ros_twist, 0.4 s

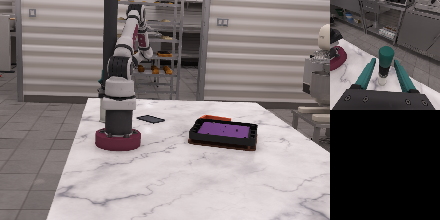R -66 337 180, -75 -40 -53, -48 88 0, 54. Camera -8 -1574 498, 11 97 -22, 99 -10 5

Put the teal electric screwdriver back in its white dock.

twist: {linear: {x: 0.025, y: 0.014, z: 0.019}, angular: {x: 0.00, y: 0.00, z: 0.00}}
gripper: {position: 0.054}
